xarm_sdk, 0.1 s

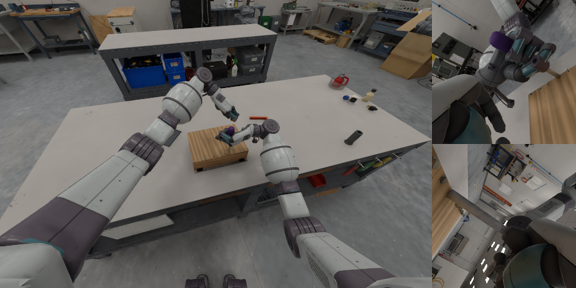R 676 -5 216, 46 89 5, -89 45 9, 0, tips 48 77 128, 30 51 81, 8 50 80. L 790 -85 194, 16 -43 -89, 76 62 -16, 1, tips 24 -43 133, 27 -74 135, 9 -54 93. Base. Head 0 50. Camera 173 0 713, 64 0 -77, 0 -100 0
right.set_servo_cartesian([676.2, -4.9, 216.4, 61.3, 83.8, 124.3])
right.set_gripper_position(0)
right.move_thumb(48.0, 76.9, 128.0)
right.move_index(30.4, 50.7, 80.8)
right.move_middle(7.9, 50.0, 80.4)
left.set_servo_cartesian([790.5, -85.2, 193.8, -169.5, 25.1, 133.8])
left.set_gripper_position(7)
left.move_thumb(24.4, -42.6, 133.3)
left.move_index(26.7, -73.5, 135.4)
left.move_middle(8.7, -54.4, 93.1)
base.move(0.0, 0.0, 0.0)
head.move(0.0, 50.1)

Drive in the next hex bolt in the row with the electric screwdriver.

right.set_servo_cartesian([676.7, -5.2, 212.9, 51.8, 83.2, 114.6])
right.move_thumb(46.7, 79.5, 126.4)
right.move_index(31.7, 57.8, 72.8)
right.move_middle(8.0, 56.2, 73.4)
left.set_servo_cartesian([791.3, -85.2, 193.1, -169.5, 25.1, 133.8])
left.set_gripper_position(8)
left.move_thumb(24.5, -42.6, 133.3)
left.move_index(26.6, -73.0, 134.9)
left.move_middle(8.7, -53.9, 93.0)
base.move(0.0, 0.1, 0.0)
